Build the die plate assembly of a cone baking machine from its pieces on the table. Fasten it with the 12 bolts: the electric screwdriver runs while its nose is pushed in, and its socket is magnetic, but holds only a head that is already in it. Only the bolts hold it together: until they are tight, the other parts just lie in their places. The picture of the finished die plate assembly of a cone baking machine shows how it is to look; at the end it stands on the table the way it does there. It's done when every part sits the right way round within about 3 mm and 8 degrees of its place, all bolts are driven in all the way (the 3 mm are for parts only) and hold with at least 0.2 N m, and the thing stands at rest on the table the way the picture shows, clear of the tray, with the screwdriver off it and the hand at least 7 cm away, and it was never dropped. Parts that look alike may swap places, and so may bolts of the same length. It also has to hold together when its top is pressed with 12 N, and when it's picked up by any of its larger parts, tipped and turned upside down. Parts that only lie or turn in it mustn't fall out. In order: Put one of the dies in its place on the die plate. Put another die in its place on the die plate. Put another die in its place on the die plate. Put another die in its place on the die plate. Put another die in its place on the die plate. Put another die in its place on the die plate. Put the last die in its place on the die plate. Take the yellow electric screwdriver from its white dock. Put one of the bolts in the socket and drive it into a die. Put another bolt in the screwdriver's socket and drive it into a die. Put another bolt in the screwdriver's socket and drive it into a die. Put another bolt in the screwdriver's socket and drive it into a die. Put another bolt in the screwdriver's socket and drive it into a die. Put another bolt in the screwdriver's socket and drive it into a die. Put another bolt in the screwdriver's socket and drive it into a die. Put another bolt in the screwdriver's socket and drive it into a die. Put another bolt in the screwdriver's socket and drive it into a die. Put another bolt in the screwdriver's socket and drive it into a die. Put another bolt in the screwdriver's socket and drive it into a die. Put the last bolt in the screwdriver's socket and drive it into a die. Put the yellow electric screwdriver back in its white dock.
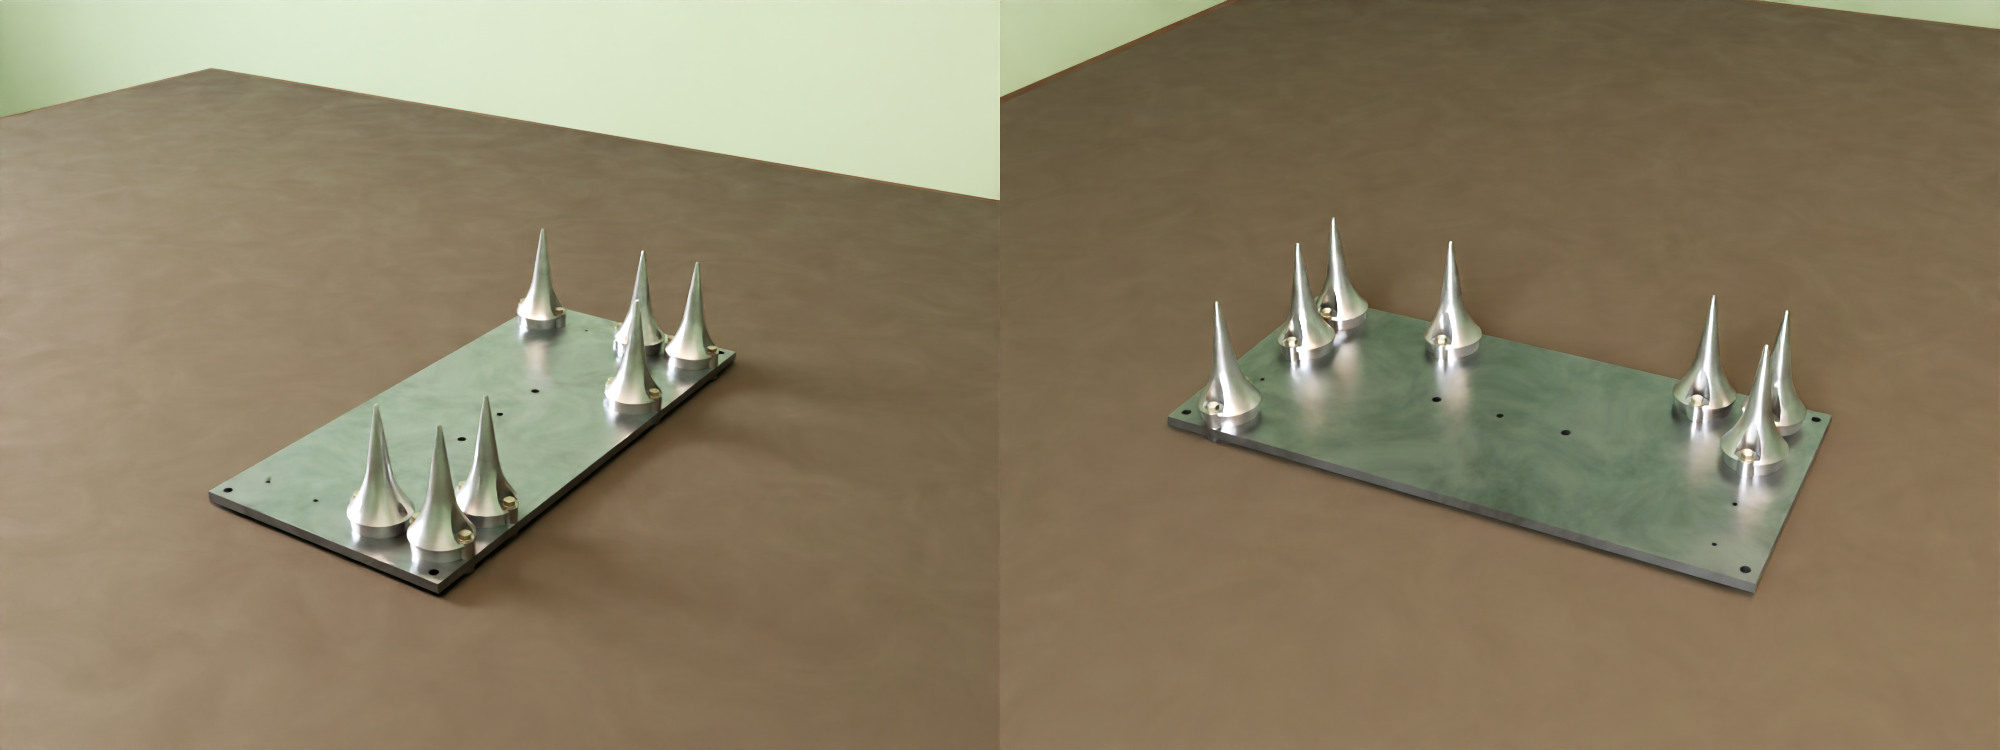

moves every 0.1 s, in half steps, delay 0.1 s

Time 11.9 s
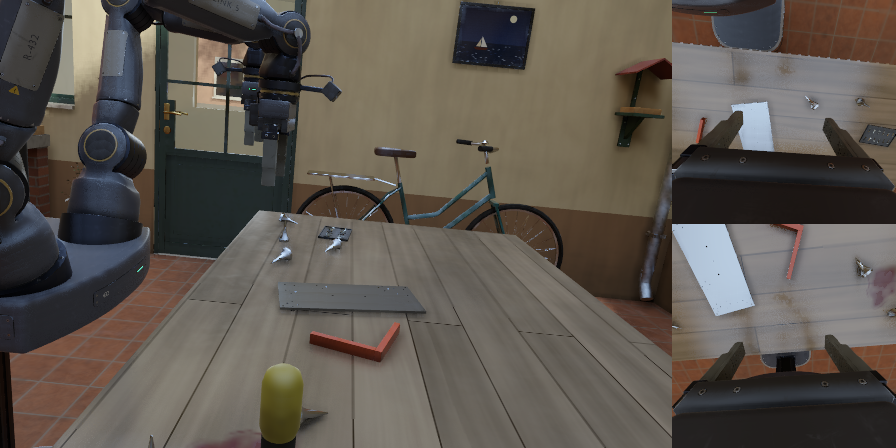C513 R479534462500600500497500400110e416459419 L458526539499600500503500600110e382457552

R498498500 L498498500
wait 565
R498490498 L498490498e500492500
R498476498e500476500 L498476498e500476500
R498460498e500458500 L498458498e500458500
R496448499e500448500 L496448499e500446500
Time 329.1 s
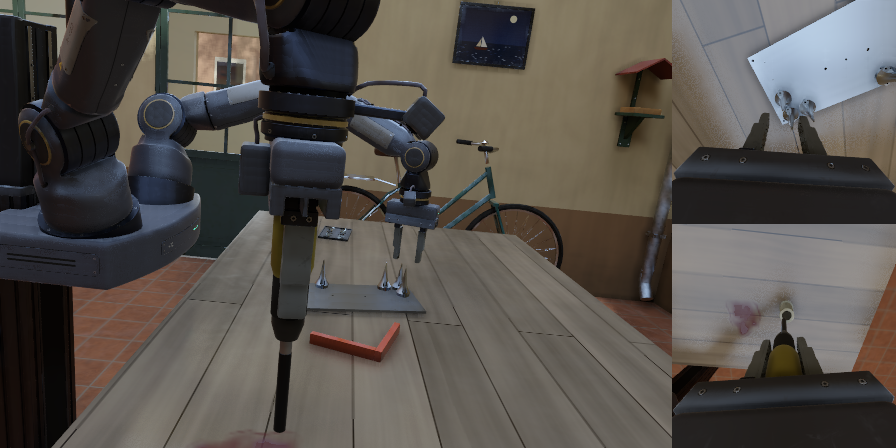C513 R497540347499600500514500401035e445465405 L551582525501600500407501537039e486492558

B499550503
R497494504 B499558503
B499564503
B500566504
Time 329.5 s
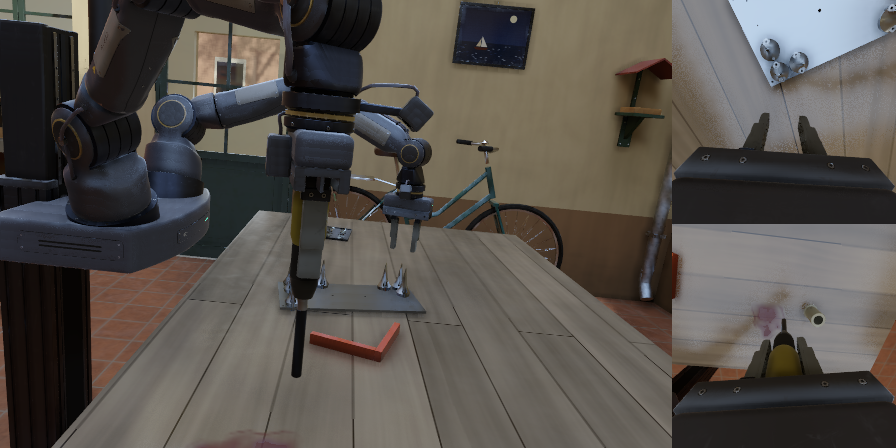C513 R500539372499600500515500401035e447465429 L552582550501600500407501536039e486492582

B500566504
B500565503
B499558503
B499551503
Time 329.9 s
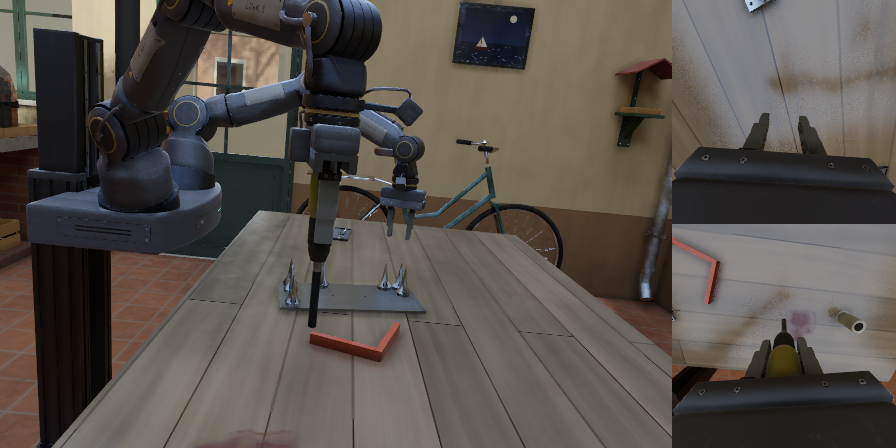C513 R502539400499600500516500401035e449465455 L553582578501600500406501535039e486492609

B500543503
B500531502
B500518501
hold
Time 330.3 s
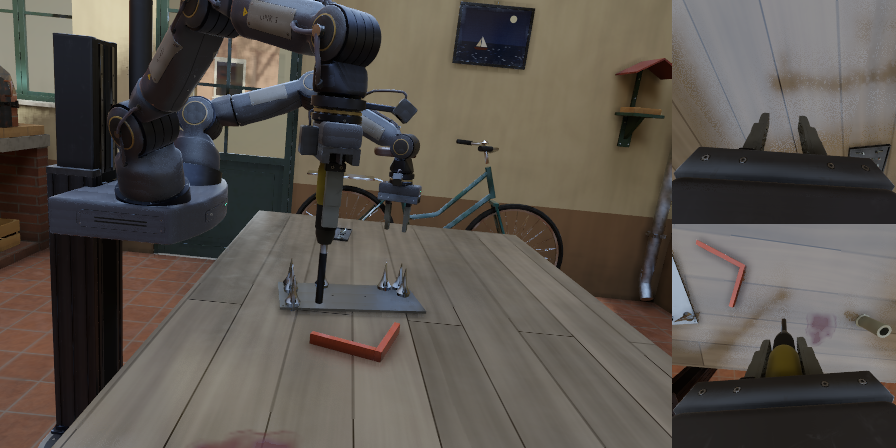C513 R503539414499600499517499401035e450465469 L553582593501600499406501534039e486492623

hold
hold
hold
hold
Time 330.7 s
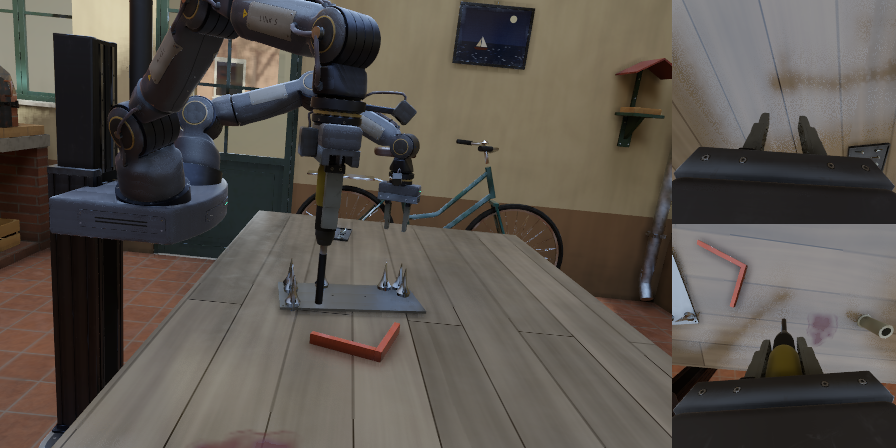C513 R503539413499600500517500401035e450465469 L553582592501600500406501534039e486492623

hold
hold
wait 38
R497496506 L495498503500500500470
R494494525504500501500 L485502520500508500500
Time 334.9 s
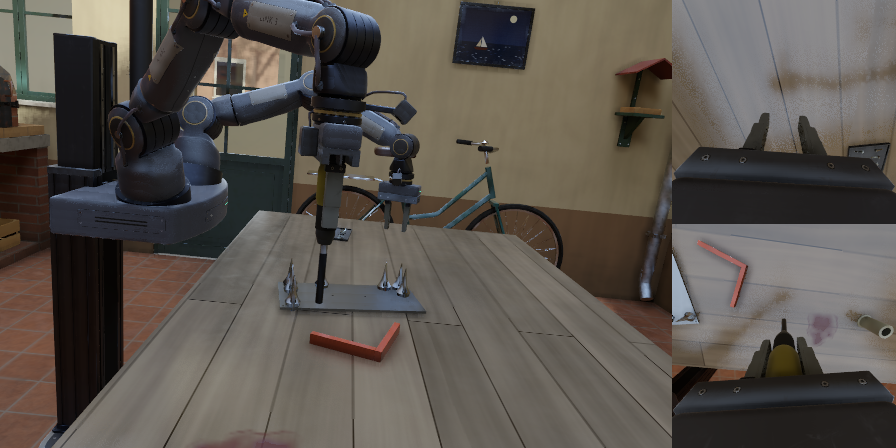C513 R503539414499600500517500401035e450465469 L552582592501600500406501534039e486492623

R491492553508500499500 L471506540500518500500
R487488581514500498500 L457510562500536500500
R486486599520500499500 L447512574500554500500
R486484609528502501500 L439516585500570500500
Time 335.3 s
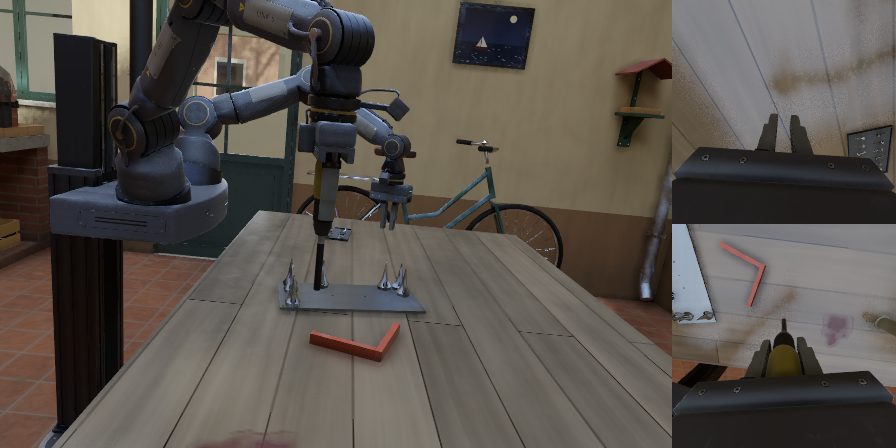C513 R501538428499600509517509402035e445458474 L545584603500600500417500556008e483487634

R488484611535502500500 L437520587500580500500
R487486615538500500500 L435520589502588500500e466492584
R485488617540500501500 L437516587502590500500
R486486621543502499500 L437516587500586502500
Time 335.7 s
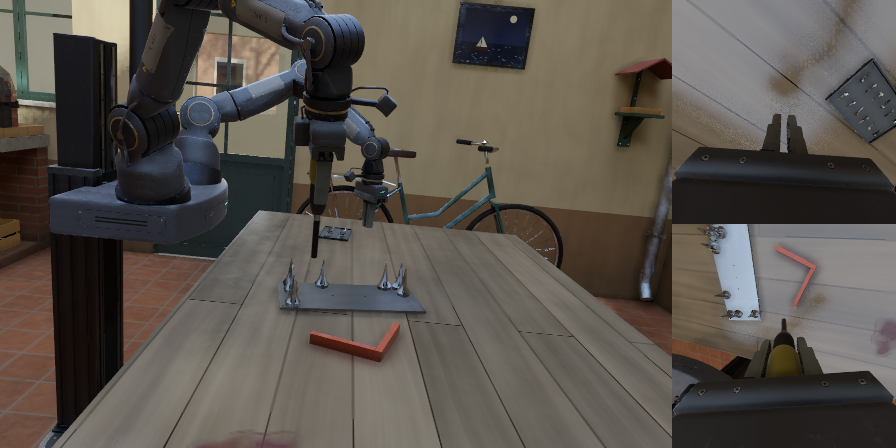C513 R499536452499594534516534407035e440454476 L532588621500600500464500593008e475483651

R488484622543502499500 L437518585500580502500
R487482617538500500500 L445522578500566500500
R485484617536500500500 L450528573502552500500
R485484613533500499500 L463534551502532500500
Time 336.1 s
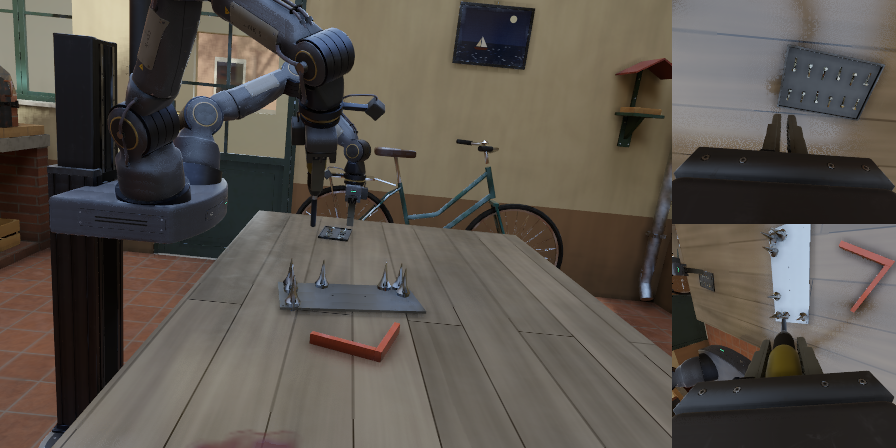C513 R496533476500581559515558420035e435451477 L520593638500600500512500599008e467483664

R489484606526502500500 L477534529500516500500e494524523
R493486582518500501500 L490522511500506502500
R494490560512500500500 L495510505
R495494532
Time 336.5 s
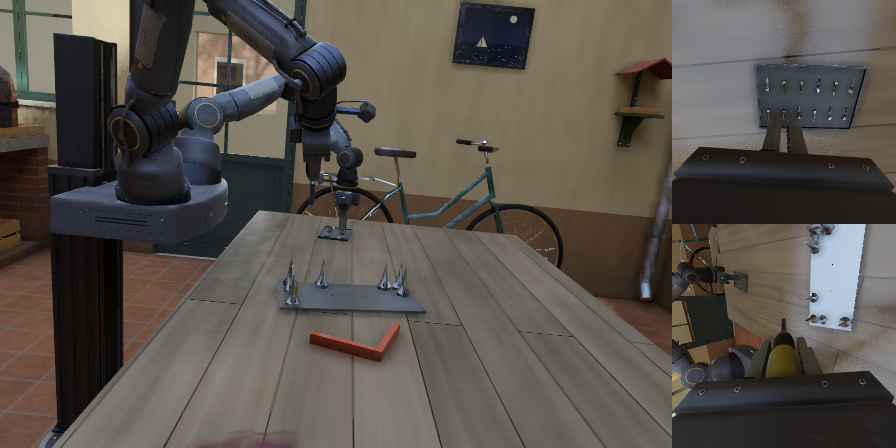C513 R495531494500572570515569429035e432448479 L517598641499600500520500598008e466486667

hold
hold
R498498498502500500500
hold
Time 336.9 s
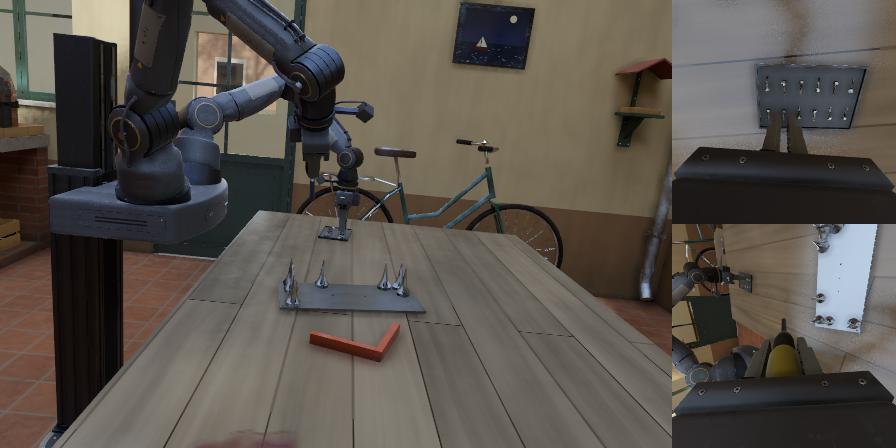C513 R494531496500571570515570430035e432448479 L517598641499600500520500598008e466486667

hold
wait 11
L502506498500500498500
L507516497
L507520497500498498500
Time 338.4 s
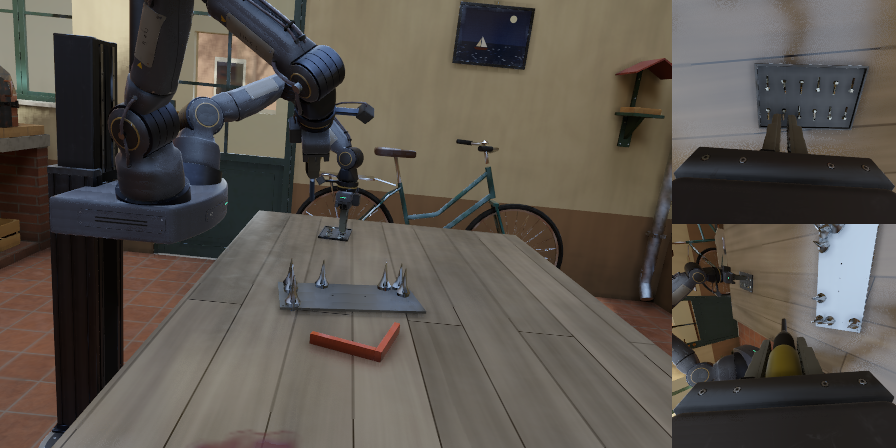C513 R494531495500571571515570430035e432448479 L518599641499600500519500598008e467487666

L500516498
L498510500
L498508500
L500508500
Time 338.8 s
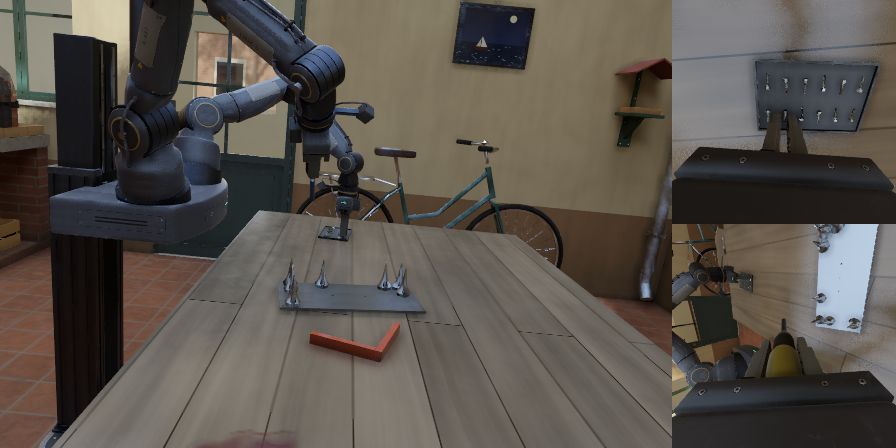C513 R494531495500571571515570430035e432448479 L519602641500600501519500598008e468489666

L500508500
hold
L498504500
hold
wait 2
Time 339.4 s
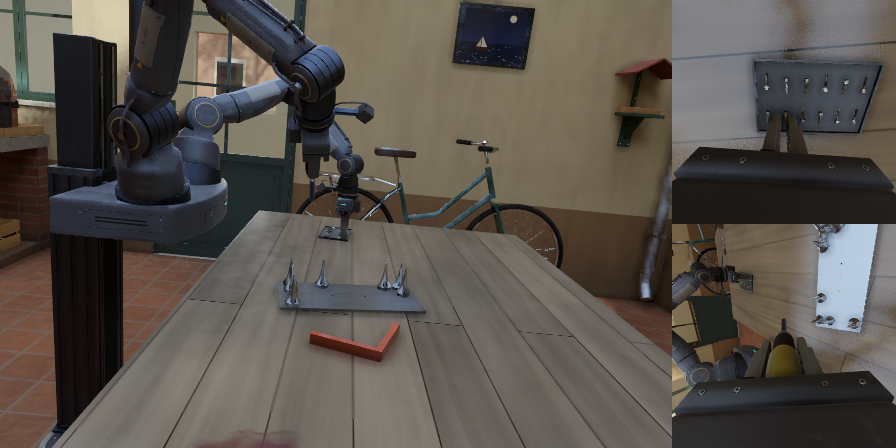C513 R494531495500571571515570430035e432448479 L519603641500600501519499598007e468490666

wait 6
L498504500498500500492
hold
L498504500500500500500
hold
L498494498
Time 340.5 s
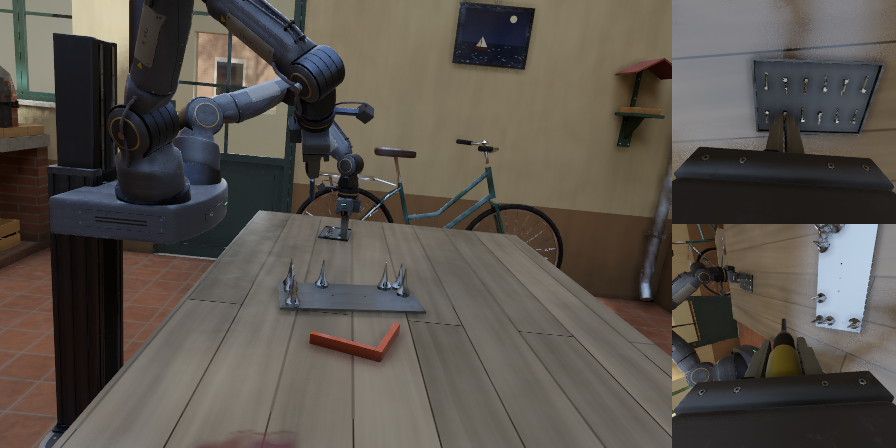C513 R494531495500571571515570430035e432448479 L519603641500600500519500598001e468490666

L497472495
L495450483498496500500
L487440457494484501500
L479448430489472502500
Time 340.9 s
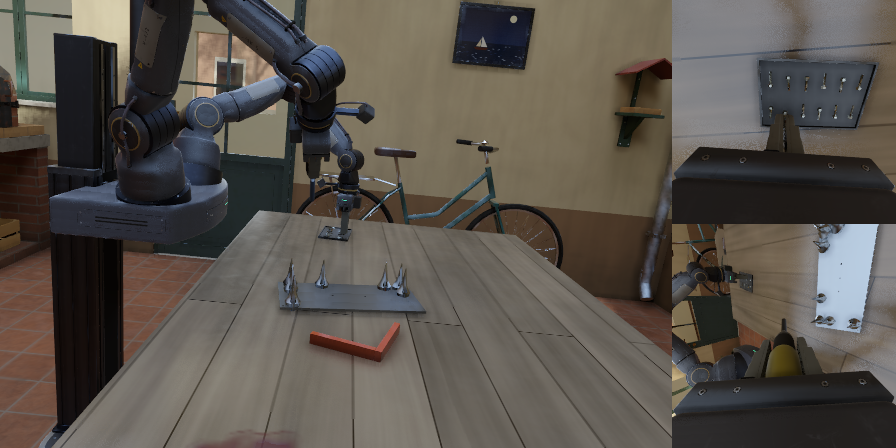C513 R494531495500571571515570430035e432448479 L518597638500600499516501599002e466484665

L473460404486464502500e500470478
L471474392483456503500
L471480392481450507500
L473480390478444509500
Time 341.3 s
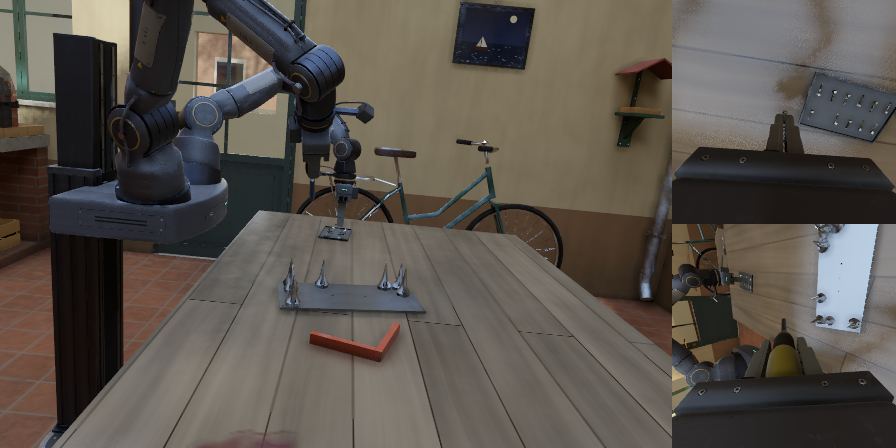C513 R494531495500571571515570430035e432448479 L513590618500599489488511599002e467478659

L475482391476440510500e512492474
L473484390475438514500
L473486394475438518500
L471484394474436522500
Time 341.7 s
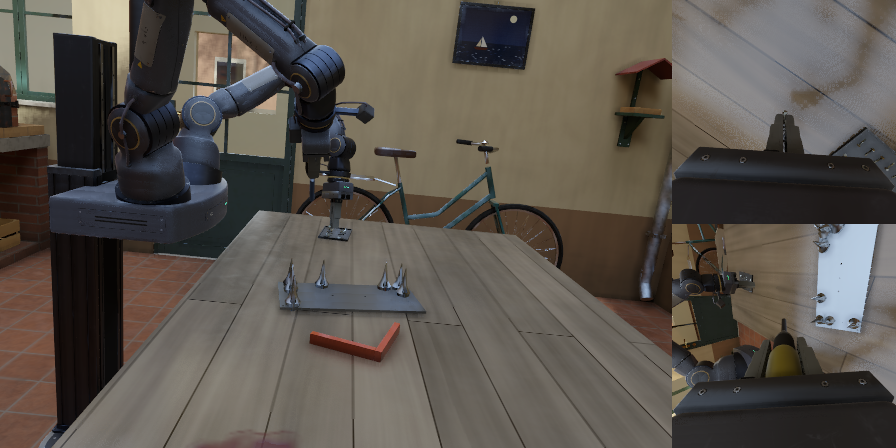C513 R494531495500571571515570430035e432448479 L508586596499596473447522582002e470476652

L473480396476438524500
R498496502 L475476393476440524500e515500468
L477474395477444527500
L476476397477450527500
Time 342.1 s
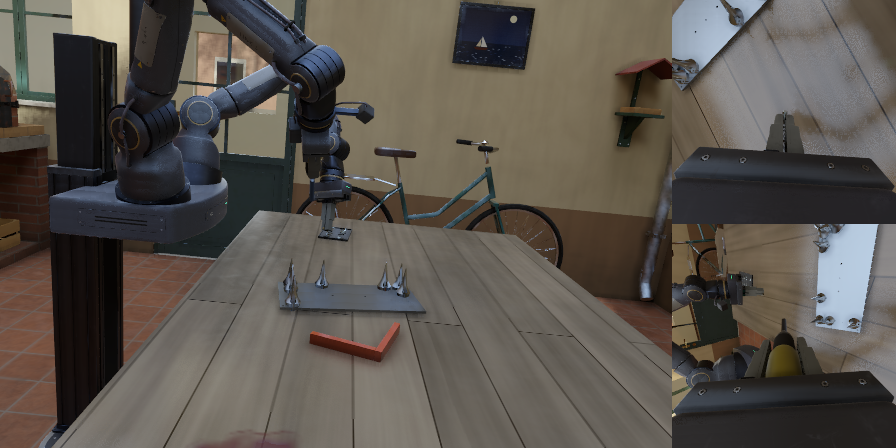C513 R494531495500571571515570430035e432448479 L503582573499590457414521546002e473475645

L477478393479452527500
L477484395482458525500
L476482399484466524500
L478482411487474518500
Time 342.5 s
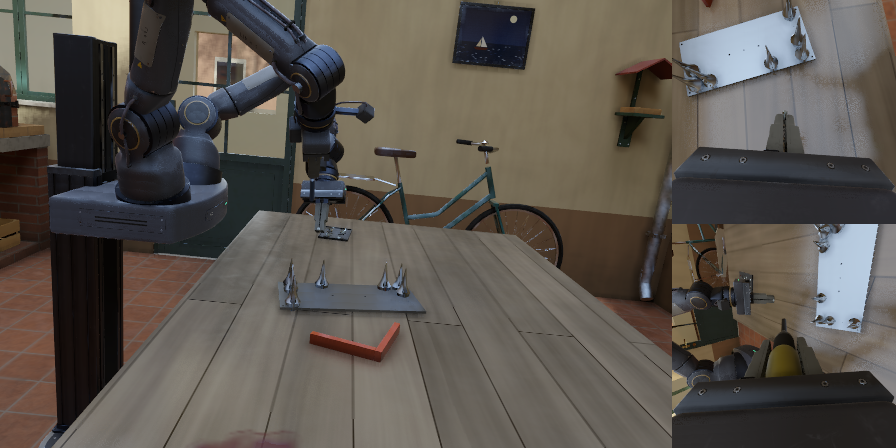C513 R494531495500571571515570430035e432448479 L499578551498583445401507513002e477475634

L482484434492482511500
L487490457495490507500
L493494481
hold
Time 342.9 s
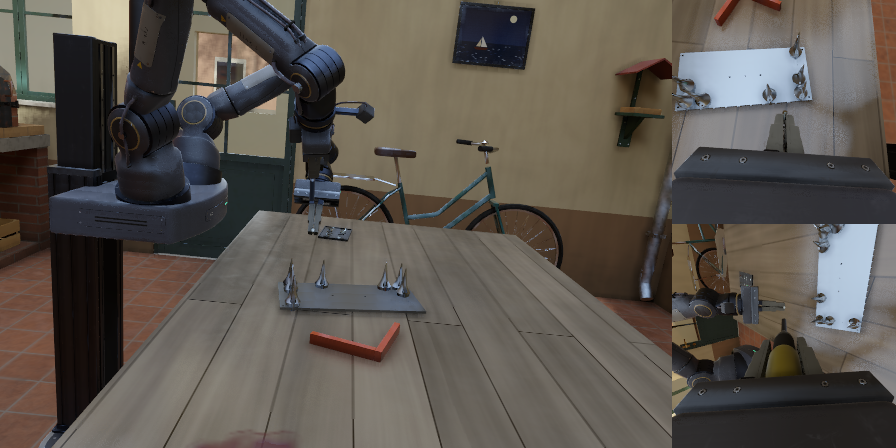C513 R494531495500571571515570430035e432448479 L496576538498580440400499502002e478474627

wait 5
L498498502
hold
hold
R498508510
R500528524
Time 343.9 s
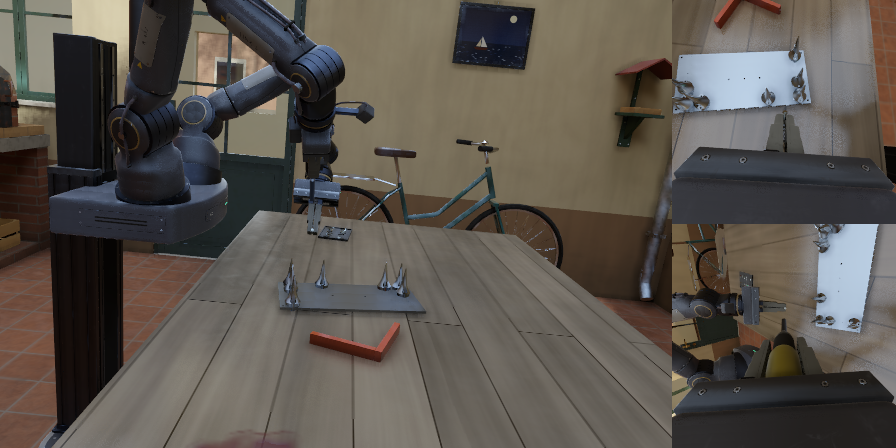C513 R494531495500571571515570430035e432448479 L496576538498580440400499502002e478474627

R501546543
R499556555502500500500
R499554555
R501544545
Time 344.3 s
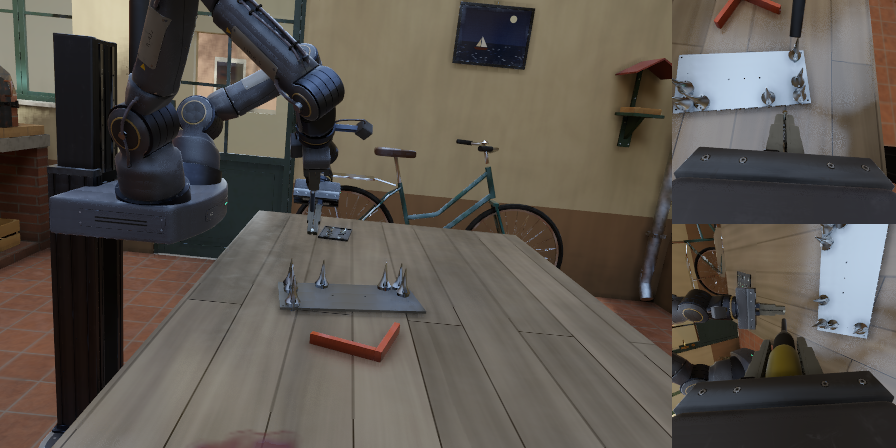C513 R495541504500570571515571431035e437451479 L496576538498580440400499502002e478474627

R499526528
R498510512
R497500504
hold
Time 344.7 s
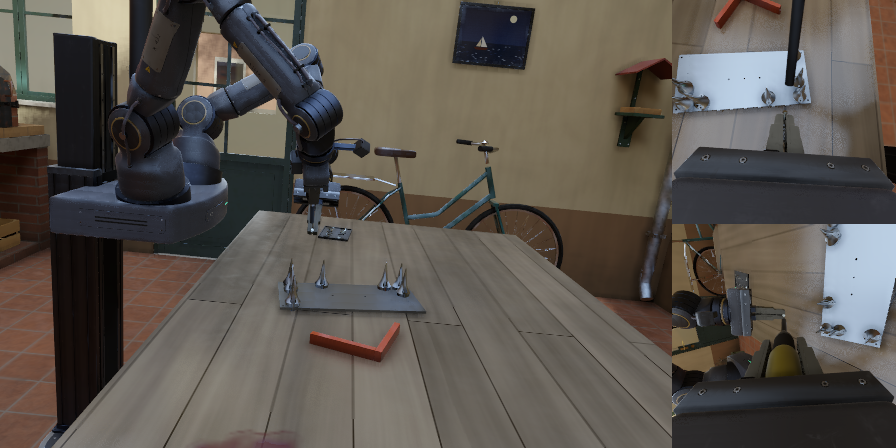C513 R495547509500570571515571431035e439452479 L496576538498580440400499502002e478474627

hold
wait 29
R499502506
R499512518
R500518526
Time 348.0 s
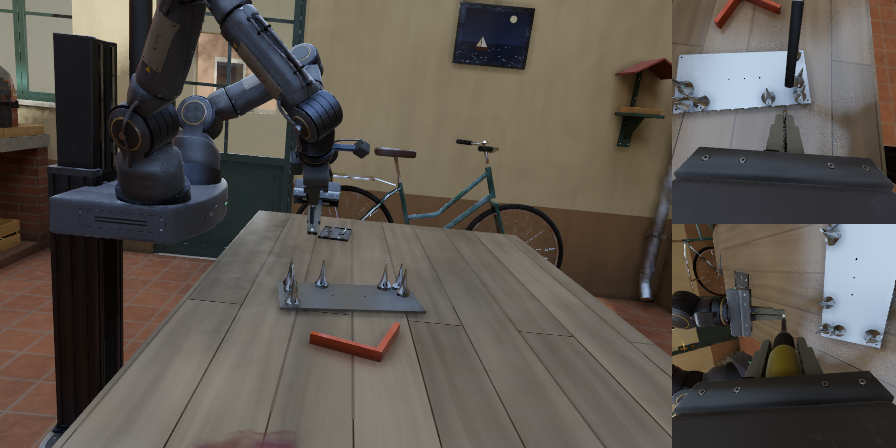C513 R495548511500570571514571431035e440452479 L496576538498580440400499502002e478474627

R498518524
R497514516
R498510512
R498508510 L498498502
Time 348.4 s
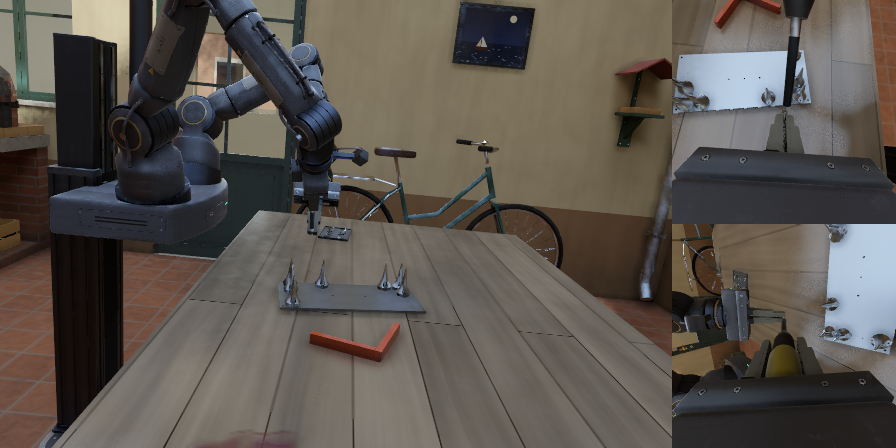C513 R495552514500570571515571431035e442453479 L496576538498580440400499502002e478474627

R498506510
R498506512
R500506514 L498498502
R497506516
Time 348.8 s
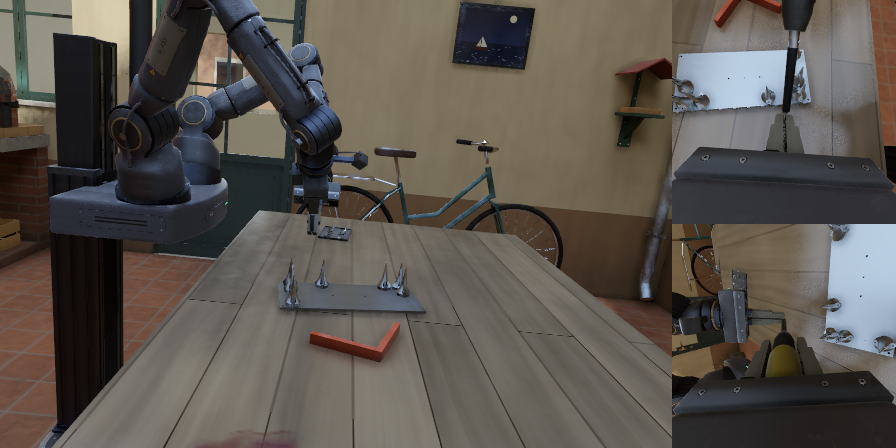C513 R495553516500570571515571431035e443454479 L496576539498580441400499502002e477474627

R497504516
hold
R498502510
R497500506
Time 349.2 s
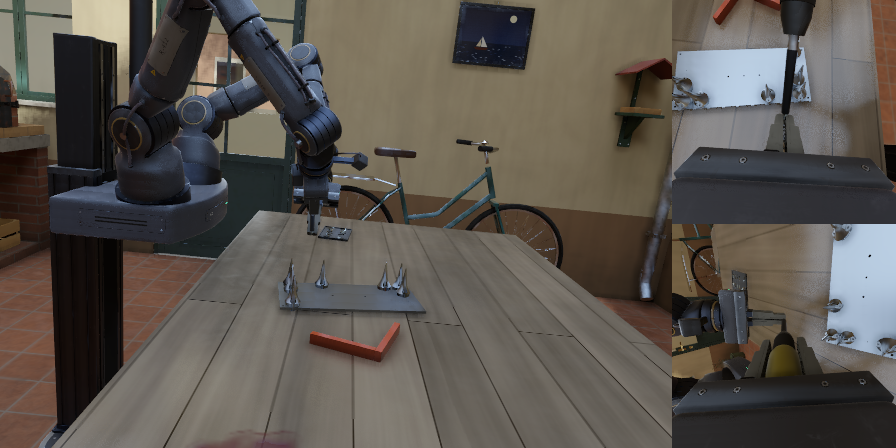C513 R496554517500570571515570430035e443454480 L496576539498581441400499502001e477474627

R496496499
R497494495
R499496496
R498498500
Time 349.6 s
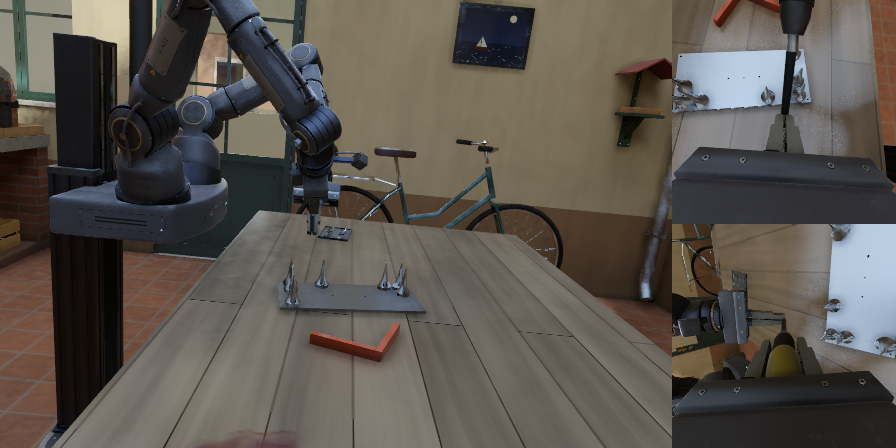C513 R496553516500570571515571431035e443454479 L496576539498580440400499502002e477474627

hold
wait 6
R498498502
R498494500
R499490496
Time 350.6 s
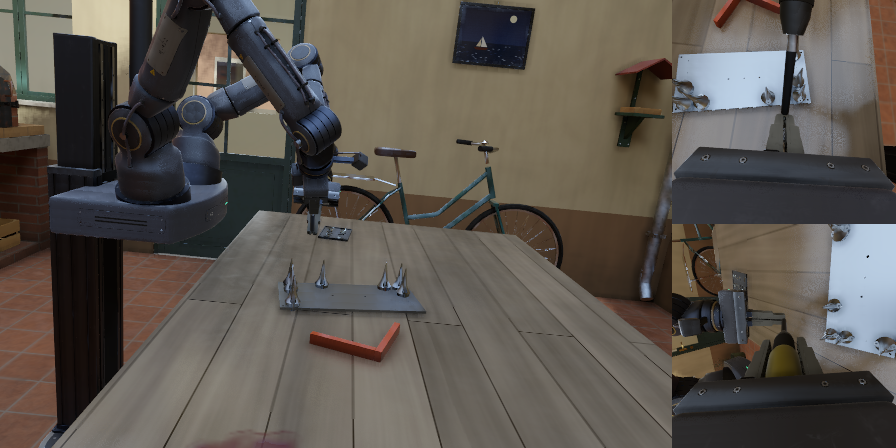C513 R496553516500570571514571431035e443454479 L496576538498580440400499502002e477474627

hold
hold
R499500504
R498504510e509502508
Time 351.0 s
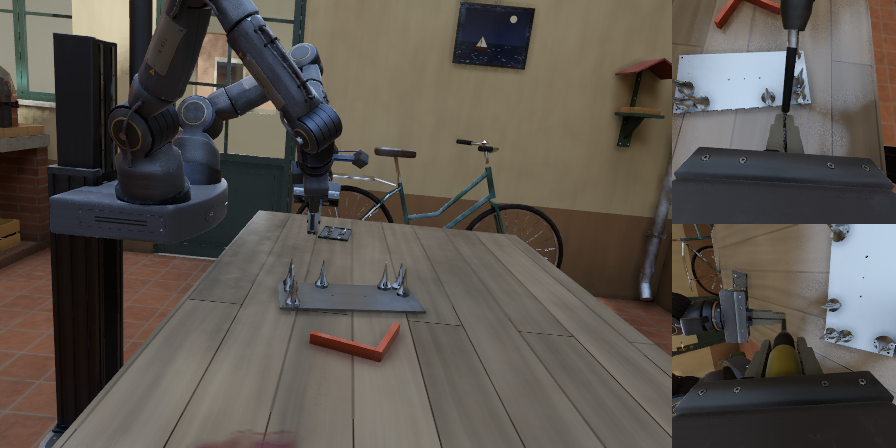C513 R496552516500570571514571431035e443453479 L496575538498580440400499502002e477474627

R498508514
R497508516
R496506513
R496502512
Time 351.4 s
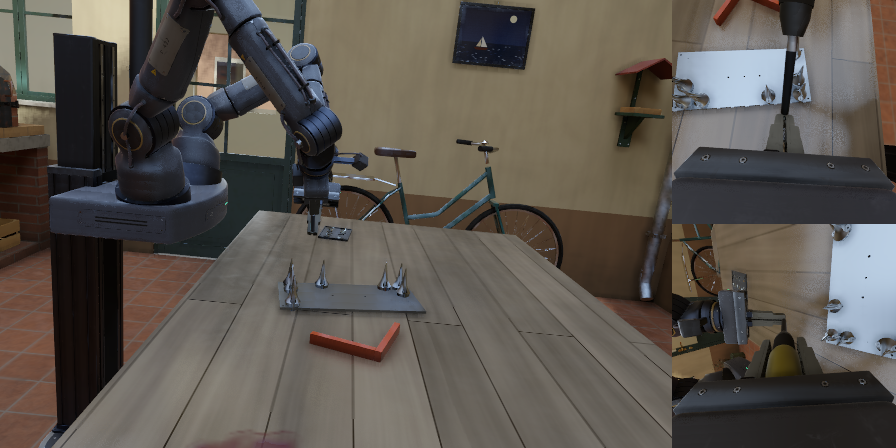C513 R496554517500571571514570430035e444454480 L496576539498581441400499502002e477474627

R496500512
hold
R497498504
R499496496
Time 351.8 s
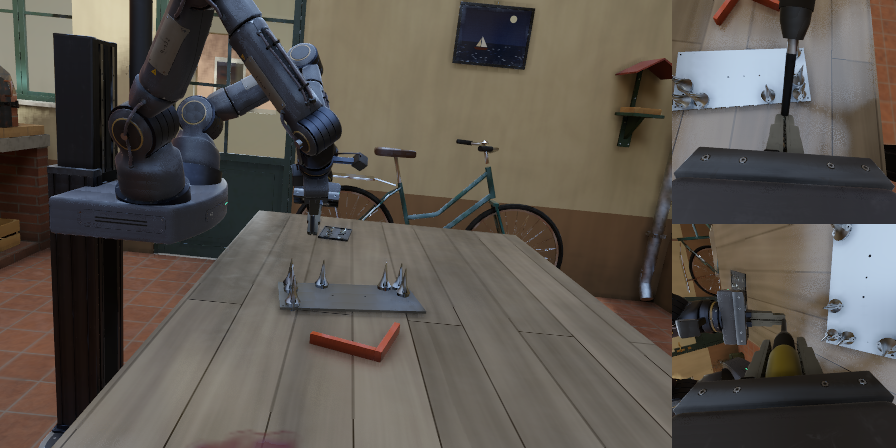C513 R496554518500571571515570430035e444453481 L496576539498581441400499502001e477474627

R496496497
hold
R497498504
hold
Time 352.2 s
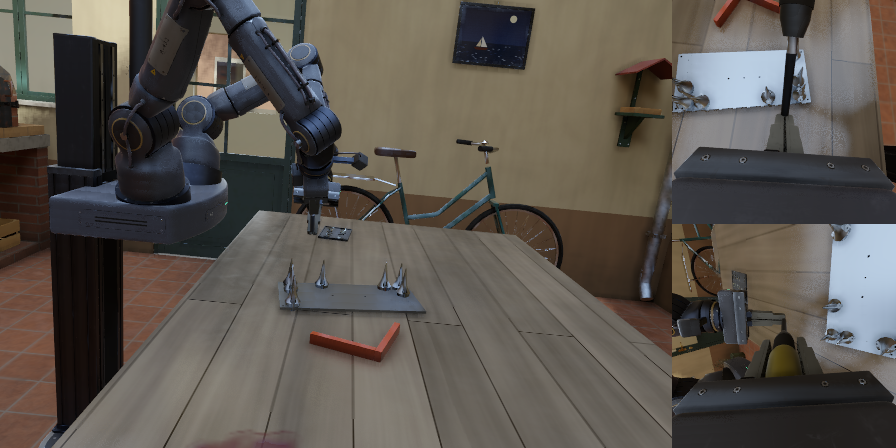C513 R496553517500570571514570431035e444453480 L496576539498580440400499502001e477474627

hold
hold
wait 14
L498498500498500500515
L498498500498500500508
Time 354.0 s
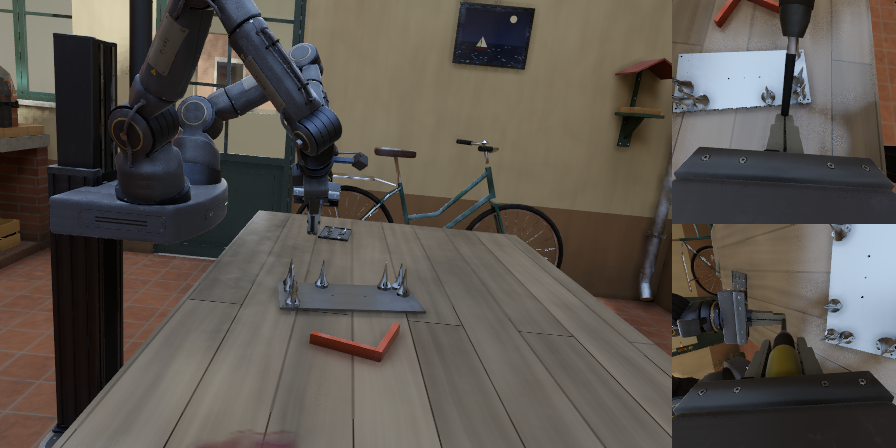C513 R496553517500570571514570431035e444453480 L496576539498580440400499502001e477474627

hold
hold
R497490493 L499490508
R497476479498500500500 L497472520
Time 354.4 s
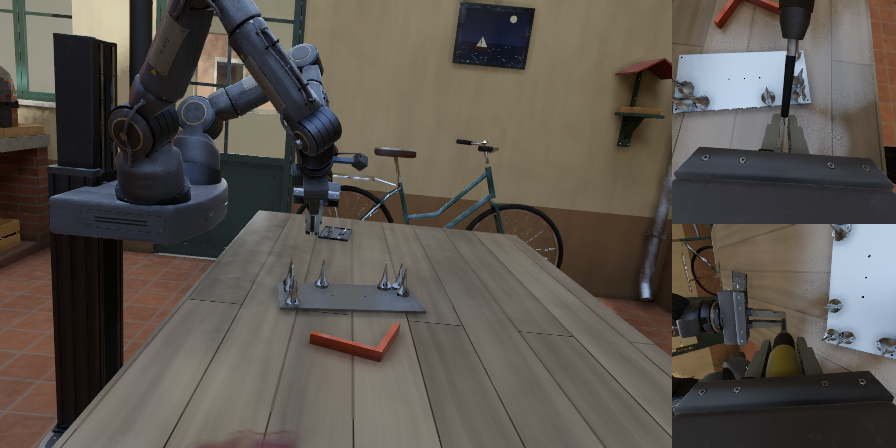C513 R496554517500570571514571431035e443453480 L496576538498580440400499502010e477474628

R497464457488500500500 L501462545503504496500
R495456442476500500500 L505460568506512491500e468476558
R492458436465500500500 L512472589509522485500
R489462441455500501500 L520492603511528480500
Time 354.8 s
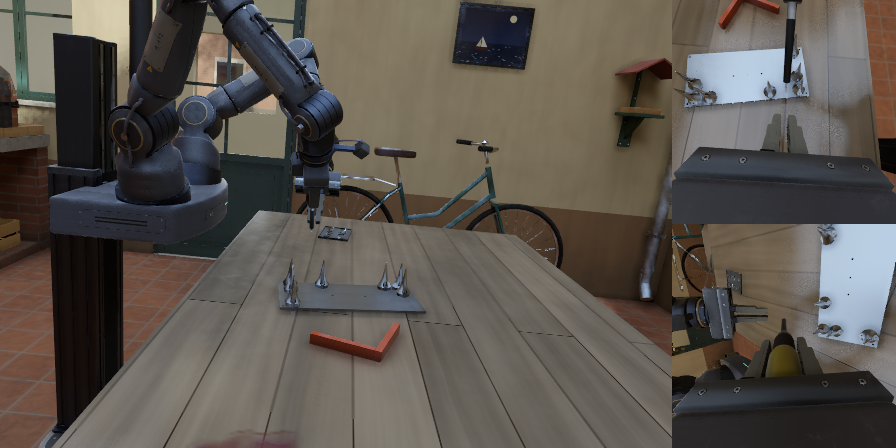C513 R495547507500578563514562423035e436448483 L497568549498581442400504508008e471469639

R486470447449498502500 L521506605516534478500
R486474451445500501500 L521510605518538477500
R486482451445500501500 L523508605518544475500
R487494453449500500500 L525508607520548475500e478506545
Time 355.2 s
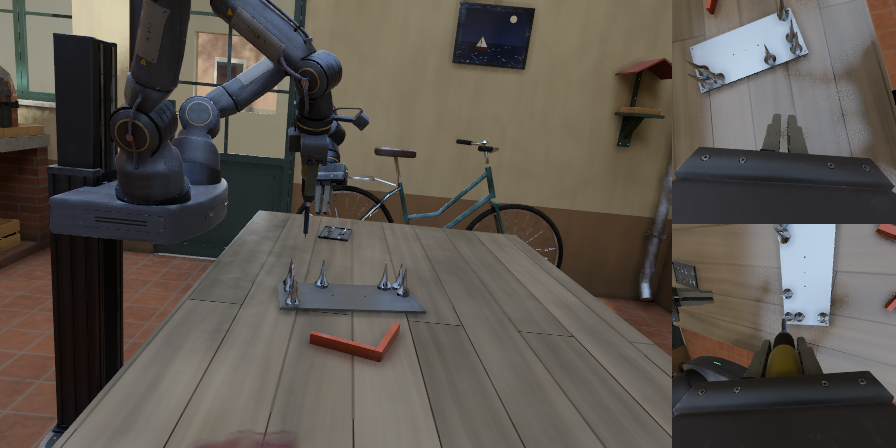C513 R493541496499595531514531406035e427443488 L501569570499587451407517533008e465468649

R490520460456500499500 L527506610522552475500
R492554476465500500500 L525508607522554477500
R494578487478500500500 L526508604522554479500
R499584494 L525510605524556480500
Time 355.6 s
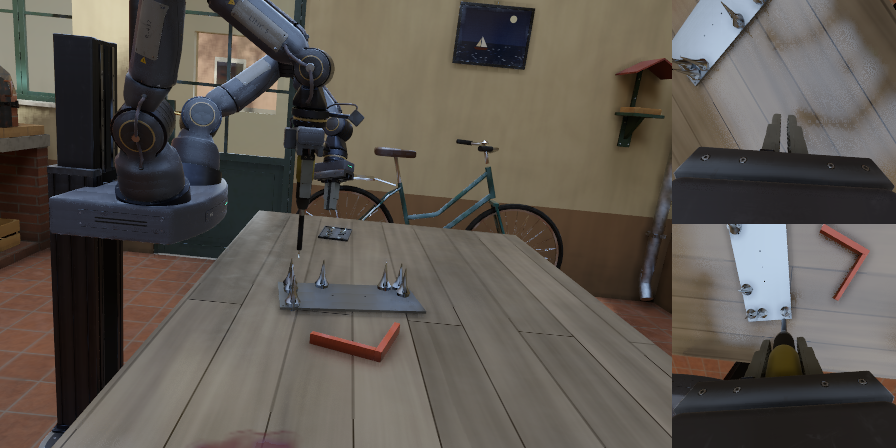C513 R491548489499600502514502401035e430443491 L507571593498594465431524568008e461469657

R499574496 L525508607523558482500e490510527
R498554498 L525506605523556485500
R496532499 L525506607522554489500
R498512502 L523510607522552491500
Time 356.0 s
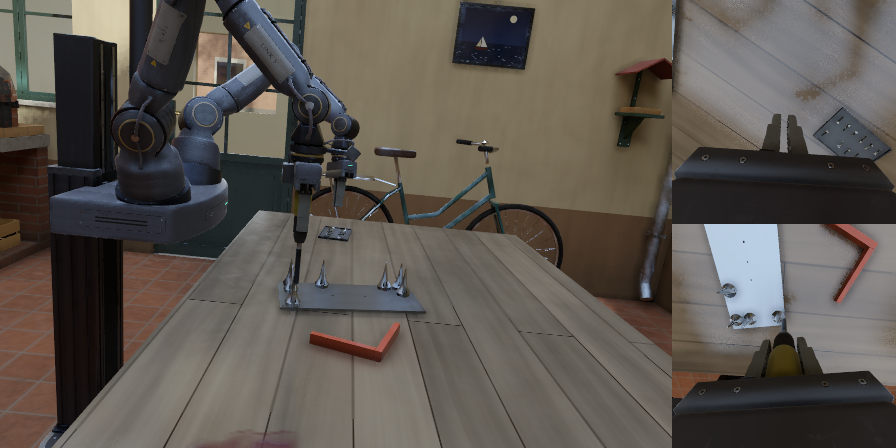C513 R491563488499600500514500401035e439446491 L512573615499598481467517593008e458471662

R498500502 L518528598519548493500e502528525
L515554583517544495500
L511576557515538496500
L506588525512530498500
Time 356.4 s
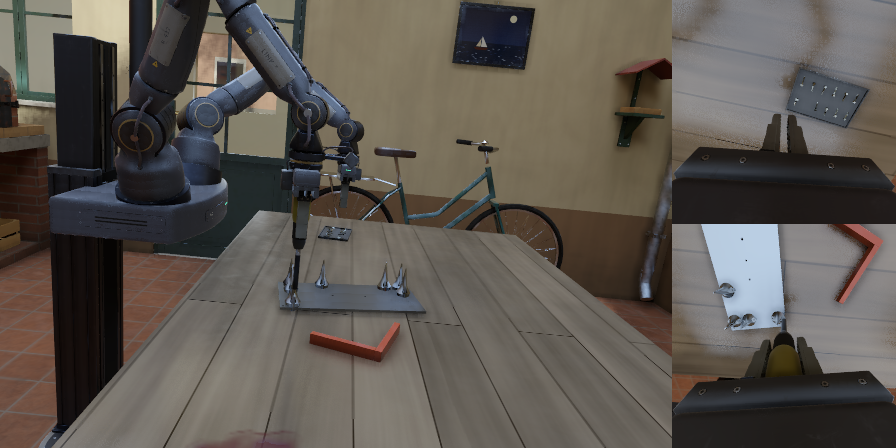C513 R491564488499600500514500401035e439447491 L516581635499600494500506600008e461478667

L503580505511520498500
L500564498506512499500
L500536498
L498516500
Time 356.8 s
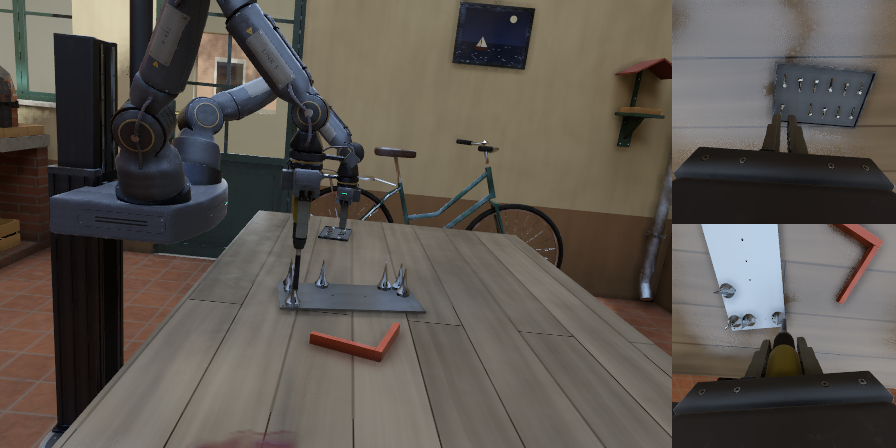C513 R491564488499600500514500401035e439446491 L517596636499600500513500599008e467486665

hold
hold
hold
hold
hold
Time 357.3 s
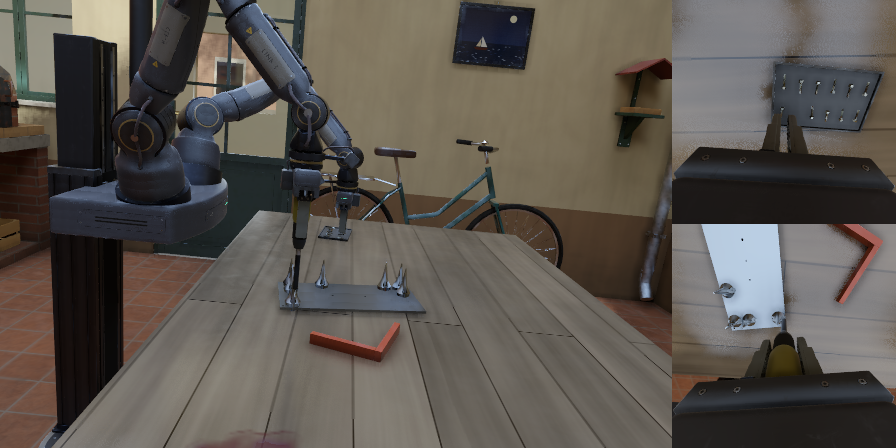C513 R491564488499600500514500401035e439446491 L517598636499600500513500599008e467486665

hold
hold
hold
hold
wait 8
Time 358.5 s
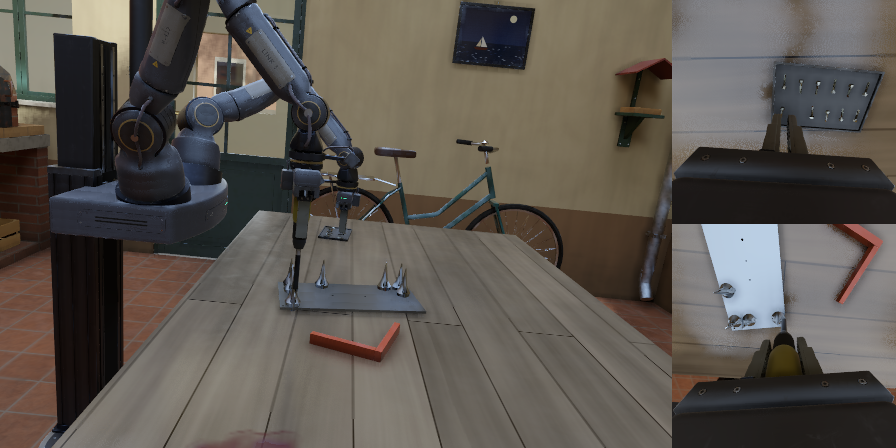C513 R491564488499600500514500401035e439446491 L517598636499600500513500599008e467486665

hold
hold
hold
hold
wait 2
